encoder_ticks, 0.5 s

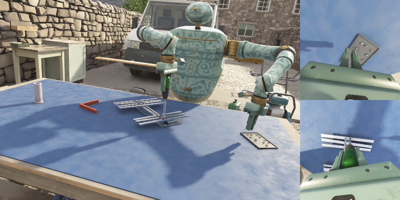R joints 112 5 -106 57 -100 95 -53, 612 -30 195, 3 6 -100, 96 -29 1, 34. L joints 108 55 -122 85 -100 73 -124, 541 374 61, 3 -7 -100, -77 63 -7, 9. Torso joints 259. Base. Camera 1591 230 457, -90 -31 -31, -35 93 9
3321,2108,838,2700,907,3132,1447,34,3281,2677,665,3019,910,2873,642,9,259,0,0,2048

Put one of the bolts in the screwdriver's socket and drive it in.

3322,2108,838,2701,908,3133,1447,24,3238,2662,646,2923,908,2866,508,10,259,0,0,2048
